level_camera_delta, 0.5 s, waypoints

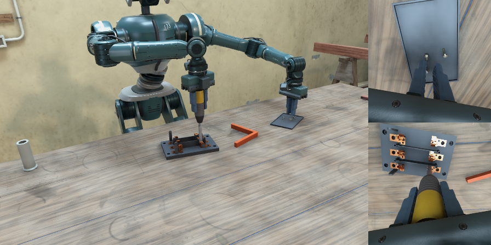R 32 359 961, 0 100 0, 81 0 58, 35. L 443 489 1186, -1 100 0, -52 0 86, 13. Base. Camera 529, -2 40 92, 100 6 0

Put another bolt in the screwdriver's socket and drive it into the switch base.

R500505500500500500486 L500500500 B500500500
